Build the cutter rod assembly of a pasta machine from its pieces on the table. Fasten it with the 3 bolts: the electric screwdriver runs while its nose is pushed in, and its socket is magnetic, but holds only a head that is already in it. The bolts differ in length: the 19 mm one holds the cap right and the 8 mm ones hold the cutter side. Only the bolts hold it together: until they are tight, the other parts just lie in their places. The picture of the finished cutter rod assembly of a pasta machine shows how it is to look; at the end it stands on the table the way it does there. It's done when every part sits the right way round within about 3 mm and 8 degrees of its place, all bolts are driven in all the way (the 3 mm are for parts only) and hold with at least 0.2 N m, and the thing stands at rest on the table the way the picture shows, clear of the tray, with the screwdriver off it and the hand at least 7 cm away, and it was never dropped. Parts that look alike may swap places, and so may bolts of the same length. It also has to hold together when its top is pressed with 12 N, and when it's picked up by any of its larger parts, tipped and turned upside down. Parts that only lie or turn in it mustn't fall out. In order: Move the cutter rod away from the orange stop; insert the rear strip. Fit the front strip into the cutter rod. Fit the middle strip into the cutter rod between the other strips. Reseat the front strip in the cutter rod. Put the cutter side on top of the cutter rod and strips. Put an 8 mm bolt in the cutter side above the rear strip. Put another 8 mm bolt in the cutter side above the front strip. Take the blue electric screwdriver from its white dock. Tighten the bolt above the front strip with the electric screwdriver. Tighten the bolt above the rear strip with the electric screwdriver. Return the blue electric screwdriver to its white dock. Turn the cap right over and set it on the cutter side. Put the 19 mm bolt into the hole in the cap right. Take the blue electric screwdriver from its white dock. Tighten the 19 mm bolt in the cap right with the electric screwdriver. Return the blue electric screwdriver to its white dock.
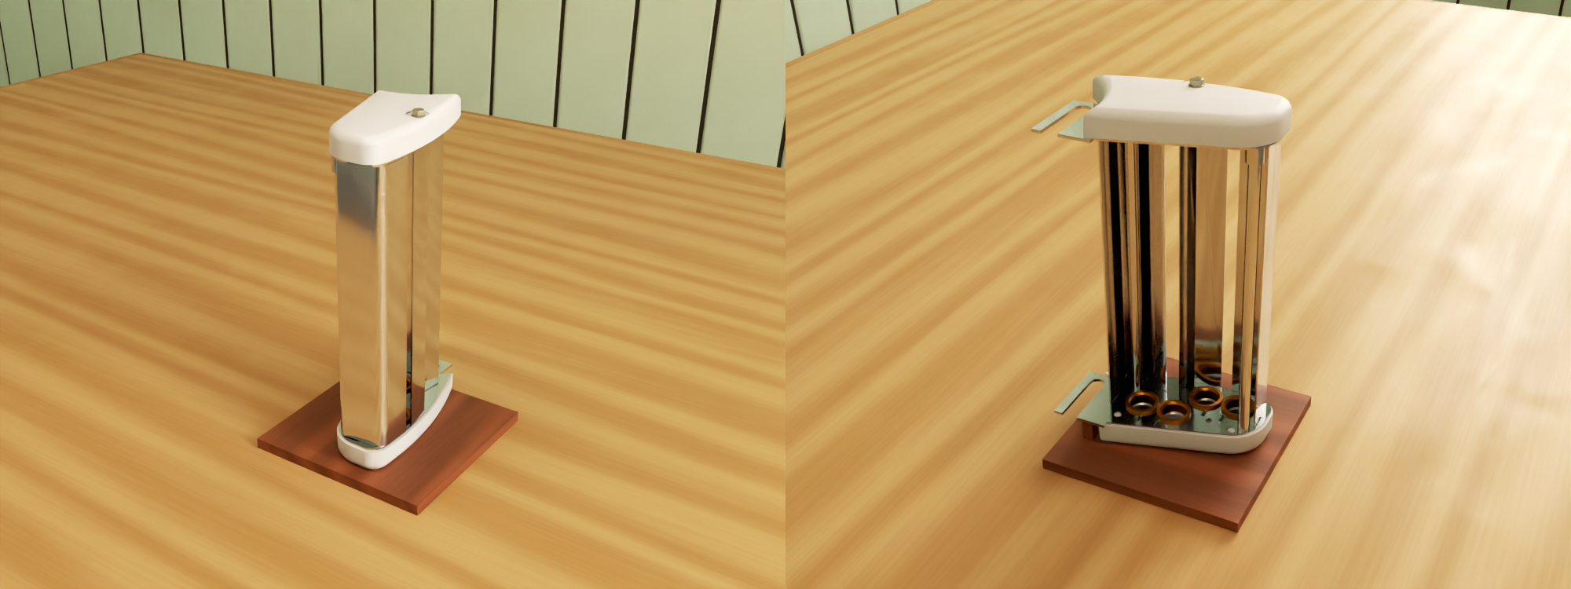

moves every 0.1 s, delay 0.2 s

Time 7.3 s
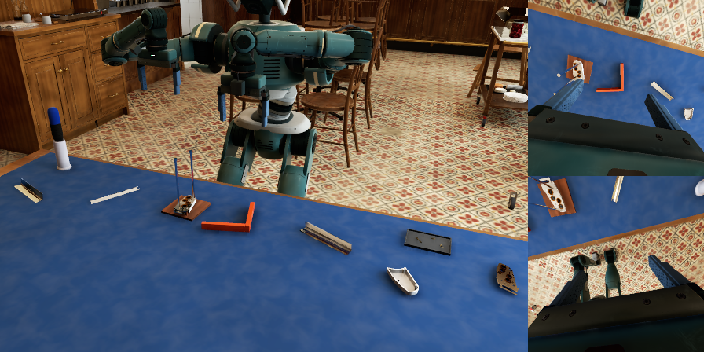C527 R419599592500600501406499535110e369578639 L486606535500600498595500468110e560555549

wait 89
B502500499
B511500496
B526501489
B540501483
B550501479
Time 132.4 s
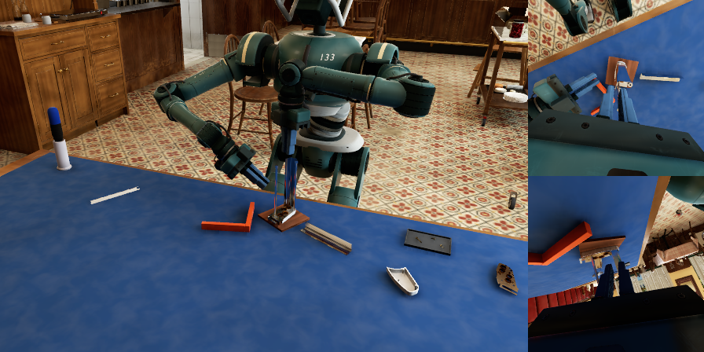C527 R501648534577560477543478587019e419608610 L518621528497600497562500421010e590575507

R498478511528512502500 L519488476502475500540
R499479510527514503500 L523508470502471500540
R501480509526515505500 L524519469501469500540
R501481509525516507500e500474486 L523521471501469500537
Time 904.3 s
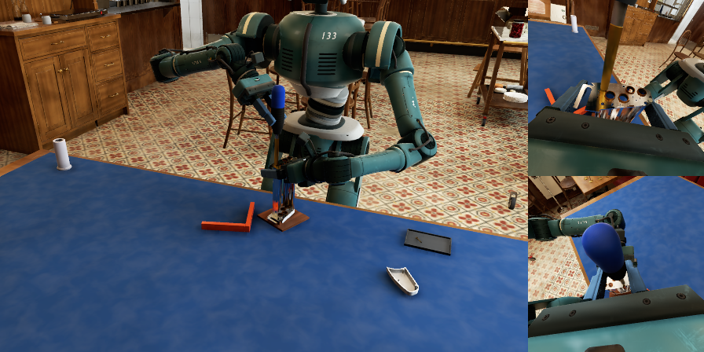C527 R510596518558565450436499424034e423580592 L509632524439534572576498565097e604618528

R500497500
hold
R500495500
R500494500
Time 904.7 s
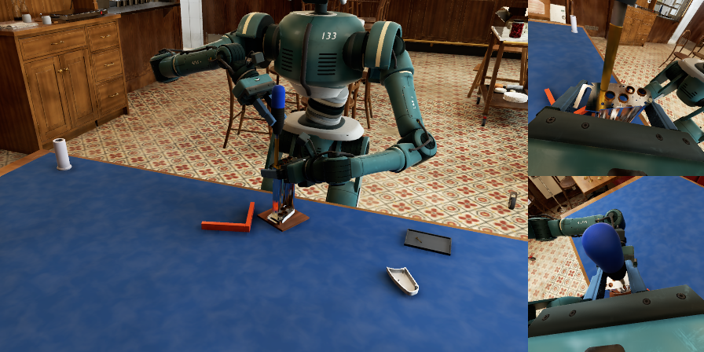C527 R510596518557565451436499424034e424580592 L509632524439534572576498565097e604618528

R500494500
R503493501
R507492504
R513494508
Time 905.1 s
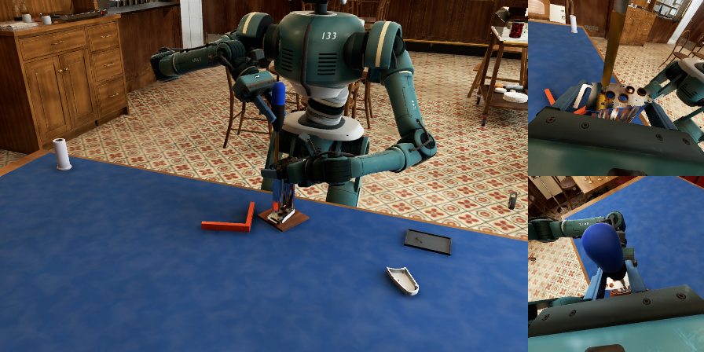C527 R510594518557565451436499424034e424579592 L509632524439534572576498565097e604618528

R517497511
R520499513
R519499513
R518500512
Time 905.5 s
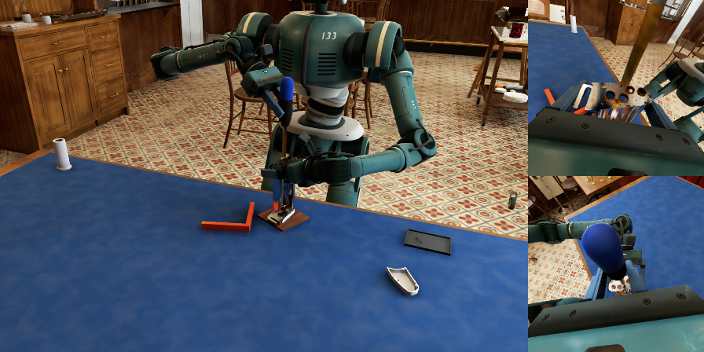C527 R517592522557565450435499424034e425578589 L509632524439534572576498565097e604618528

R514500509
R508500505
hold
hold
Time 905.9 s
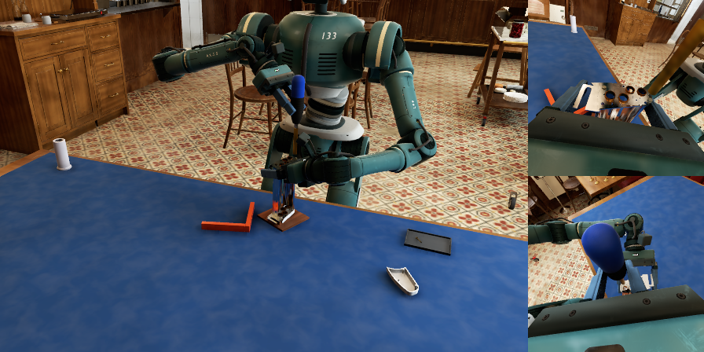C527 R523592526558565450436499424034e427578586 L509632524439533572576498565097e604618528

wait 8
L500503500
L500502500500500500514
L500501500
hold
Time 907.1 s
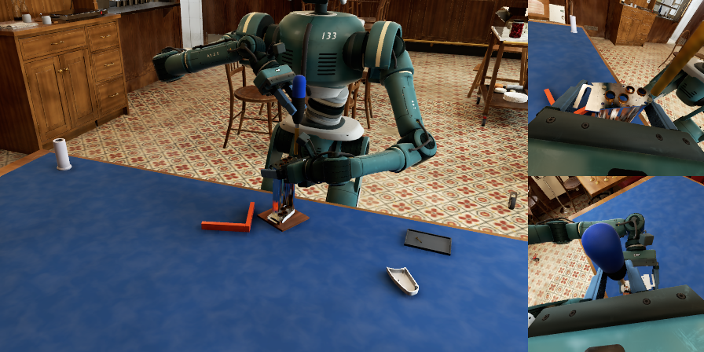C527 R523592526558565451436499424034e427578586 L509632524440534572576498565100e604618528

L500499500
hold
L503499496
L508499490
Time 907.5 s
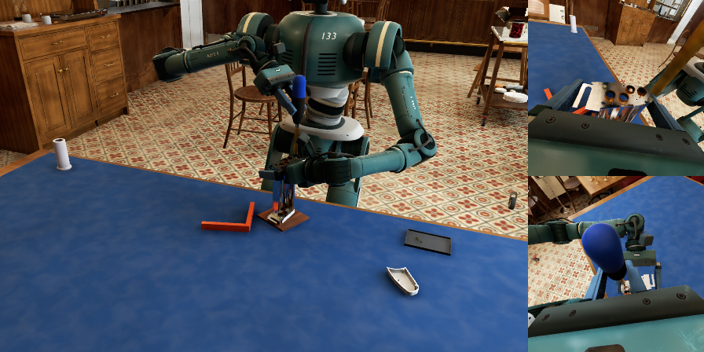C527 R523592526558565451436499424034e427578586 L509632524440533572576498565110e604618528

L513498484
L516497481
L518497479
L518498479
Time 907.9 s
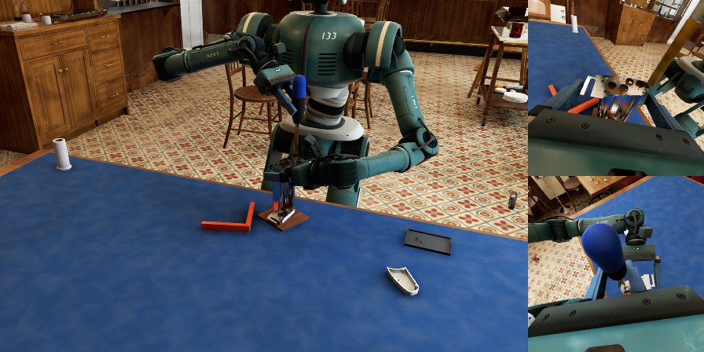C527 R523592526558565451436499424034e427578586 L514631518439533572576498565110e606616526

L516498480
L513498484
L509499490
L504500496
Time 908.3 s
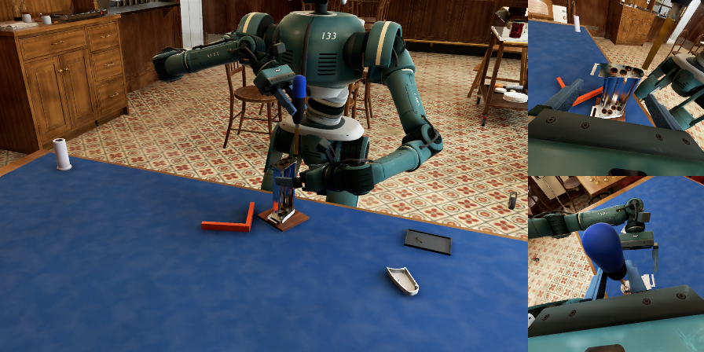C527 R523592526558565451436499424034e427578586 L521630510439533572576499565110e607613524

hold
hold
hold
hold
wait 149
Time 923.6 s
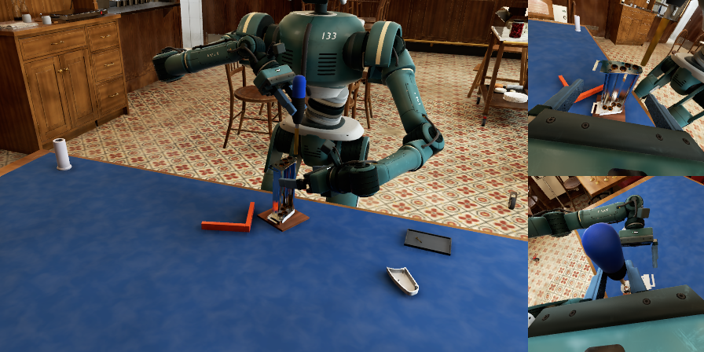C527 R523592526558565451436499424034e427578586 L522630509440533572576498565110e607612524

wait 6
L500500501500500500497
L498502508
L496505517499500499500
L491508523499499499497
L486509525
L483510524500499499497
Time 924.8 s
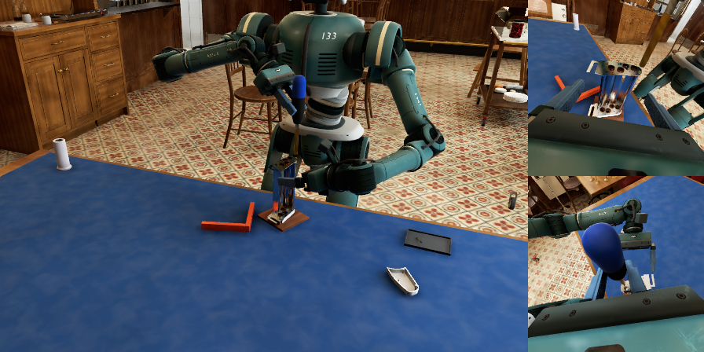C527 R523592526558565451436499424034e427578586 L520632515439535572576498565104e609614526

L482510522499499499500
L485509518499499500497
L488507513
L493503507500500500497
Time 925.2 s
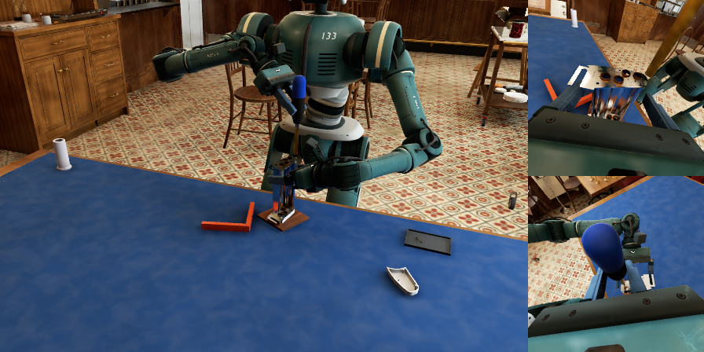C527 R523592526558565451436499424034e427578586 L512636524439536570575498566098e608618529

hold
L500500500500500500497
hold
L500500500500500500497
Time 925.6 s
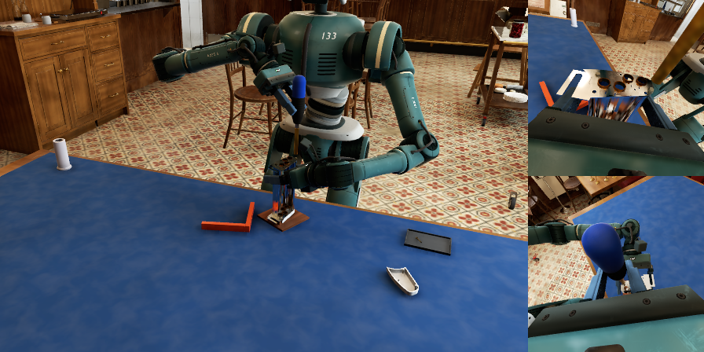C527 R523592526558565451436499424034e427578586 L511637526439536570575498566092e607619530

hold
L501500500500500500497
hold
L500500500500500500497
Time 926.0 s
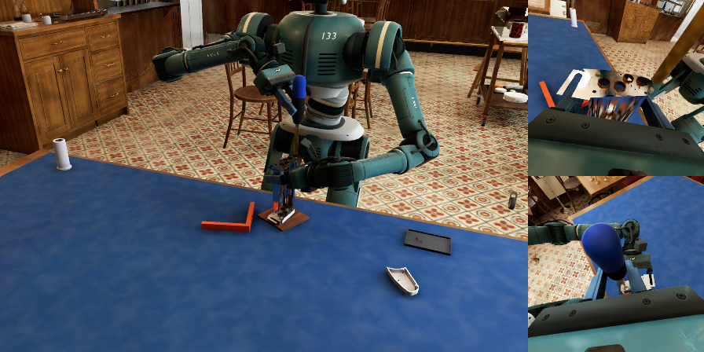C527 R523592526558565451436499424034e427578586 L511637526439536571575498566086e607619530

hold
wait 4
L500500500500500500503
hold
hold
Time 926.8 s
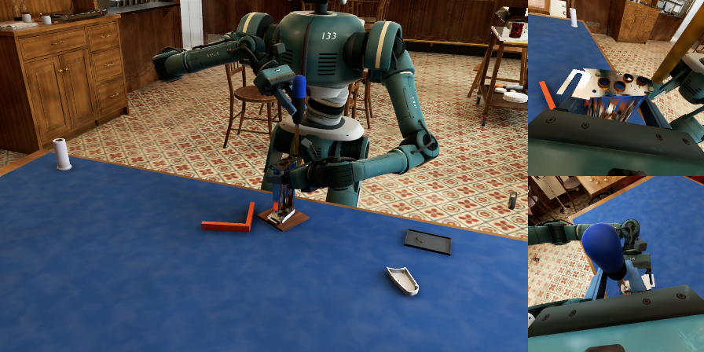C527 R523592526558565451436499424034e427578586 L511637526439536571575498566083e607619530

L500500500500500500497
hold
hold
hold
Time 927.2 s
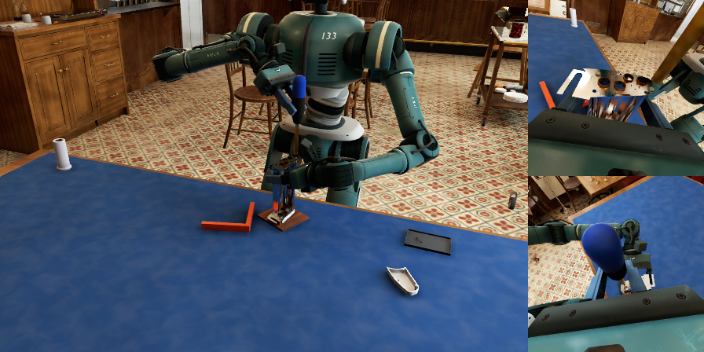C527 R523592526558565451436499424034e427578586 L511637526439536571575498566083e607619530

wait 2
L501499500500500500503
hold
L501499501500499500497
hold
L500499500500500500497
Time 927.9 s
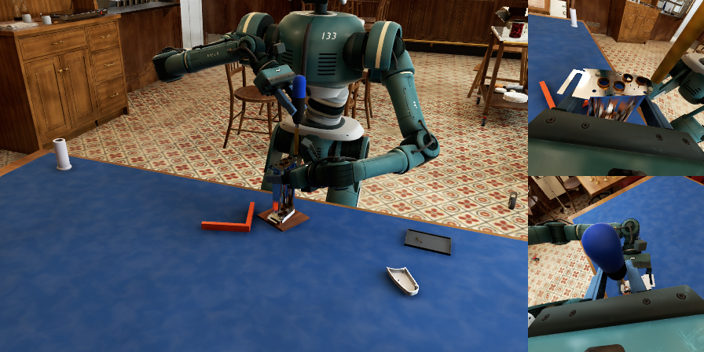C527 R523592526558565451436499424034e427578586 L511637526438536570575498567083e607619530

L500499500500500500497
L500500500500500500497
L500500500500500500497
L500500500500500500497
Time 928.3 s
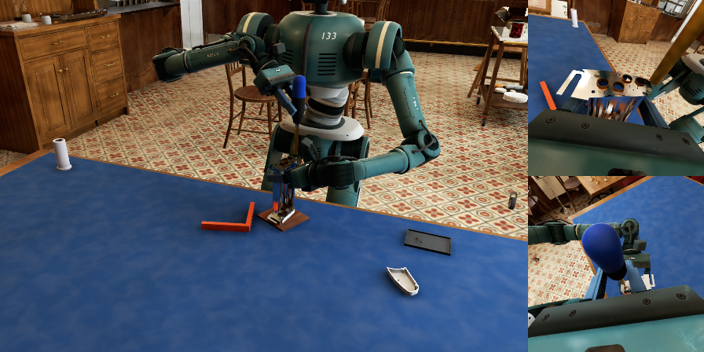C527 R523592526558565451436499424034e427578586 L511637526438536570574498567076e608619530

L500500500500500500497
hold
hold
hold
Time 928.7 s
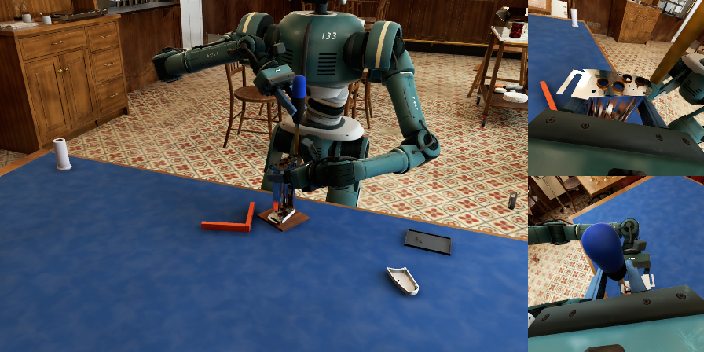C527 R523592526558565451436499424034e427578586 L511637526438536570574498567075e608619530

hold
hold
hold
hold
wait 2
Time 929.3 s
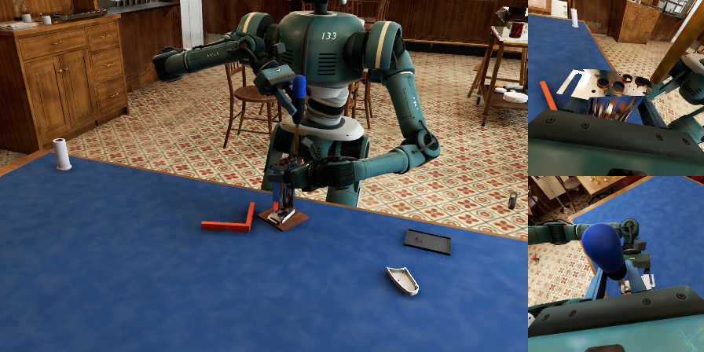C527 R523592526558565451436499424034e427578586 L511637526438536570575498567075e608619530

hold
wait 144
R501501500
R502502501
R502502501
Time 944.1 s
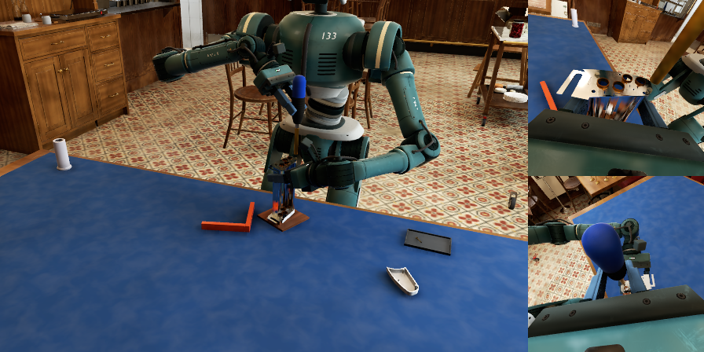C527 R523592526558565450436499424034e427578586 L511637526438536570574498567075e608619530

R501501501
R500501500
hold
R499500500
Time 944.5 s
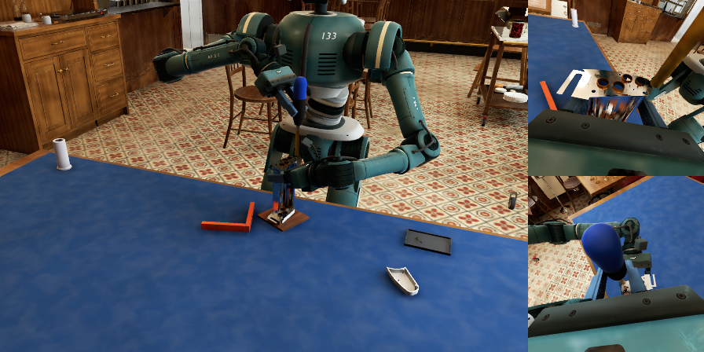C527 R524593527558565451436499424034e427579586 L511637526438536570574498567075e608619530

hold
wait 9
R500500501
R500501501
R500502500
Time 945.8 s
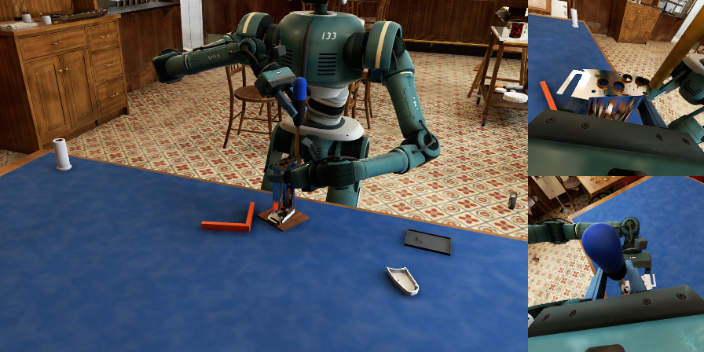C527 R524594527558565451436499424034e427579586 L511637526438536570574498567075e608619530

hold
R501500500
R500500500
R500501501
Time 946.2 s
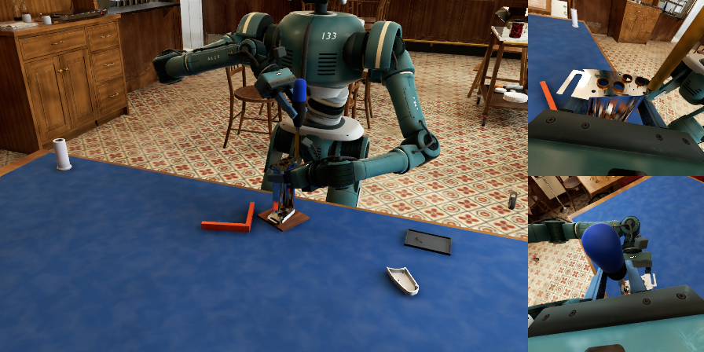C527 R524595527558565451436499424034e427580586 L511637526438536570574498567075e608619530

hold
R500501500
hold
R500501500
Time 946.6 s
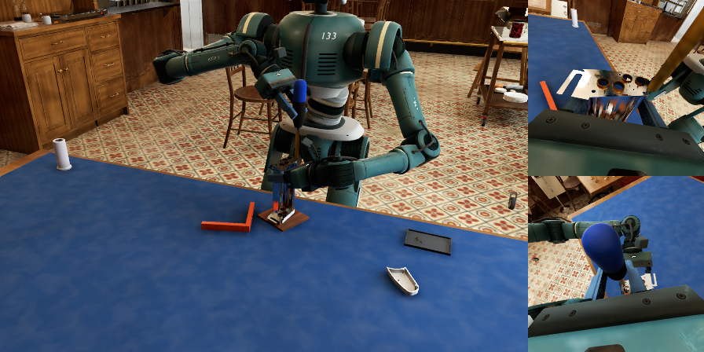C527 R524595527557565450436499424034e427580587 L511637526438536570574498567075e608619530

R500501500
hold
R500502500
R500502501
hold
R500502501
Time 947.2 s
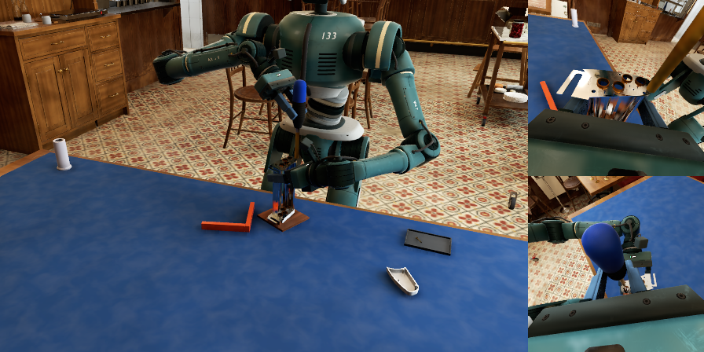C527 R524595527558565450436499424034e427580587 L511637526438536570574498567075e608619530

R499502501
hold
R499502501
hold
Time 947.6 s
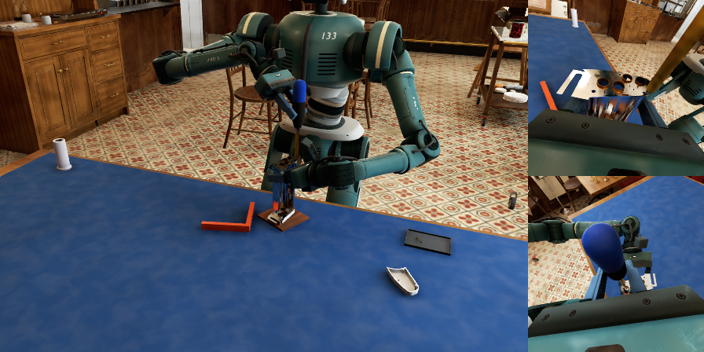C527 R524595527558564450436499424034e427580587 L511637526438536570574498567075e608619530

hold
hold
hold
hold
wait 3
